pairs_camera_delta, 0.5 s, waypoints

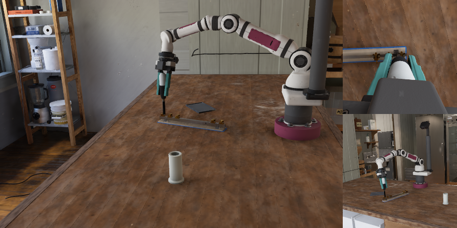R -39 -93 1525, -11 99 10, -81 -15 56, 30. Camera 516, -4 -95 -31

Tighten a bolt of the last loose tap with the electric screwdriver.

position x=+1 y=+5 z=+2 rotation rx=+0.0 ry=-0.2 rz=-0.1 grip=-30
